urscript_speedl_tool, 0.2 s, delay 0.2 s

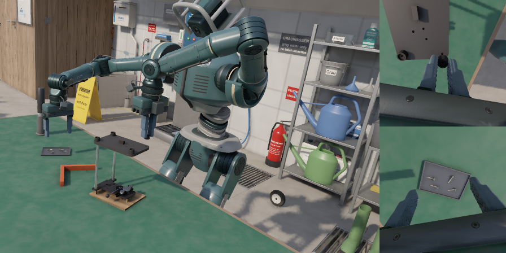R -482 486 1255, 2 100 -1, -67 0 -74, 84. L -92 347 982, -1 100 1, 68 1 73, 17. Base. Camera 1348, 4 30 95, 99 -13 0

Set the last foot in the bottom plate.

speedl(in_tool([-0.001, -0.004, 0.012, 0.00, -0.04, 0.01]), a=5) # right
rq_move(61) # right
speedl(in_tool([0.000, 0.000, 0.000, 0.00, 0.00, 0.00]), a=5) # left
rq_move(225) # left
set_base([0.000, 0.000, 0.00])
